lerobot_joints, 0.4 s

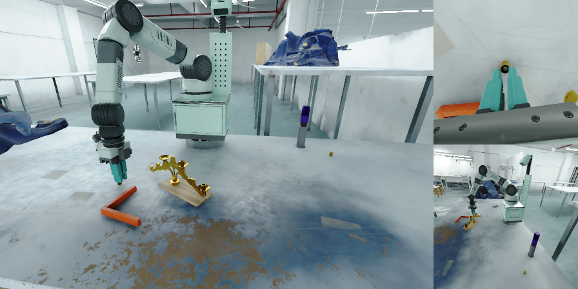R joints 33 60 17 100 -35 25 -73, 453 -199 31, 0 0 -100, -99 16 0, 12. Camera 1032 231 401, -92 -14 -36, -15 99 0
{"j1.pos": 32.8, "j2.pos": 59.6, "j3.pos": 16.5, "j4.pos": 100.4, "j5.pos": -35.0, "j6.pos": 25.0, "j7.pos": -72.8, "grip.pos": 12}

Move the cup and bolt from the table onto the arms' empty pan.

{"j1.pos": 33.4, "j2.pos": 58.9, "j3.pos": 16.9, "j4.pos": 100.8, "j5.pos": -34.9, "j6.pos": 25.5, "j7.pos": -73.2, "grip.pos": 27}
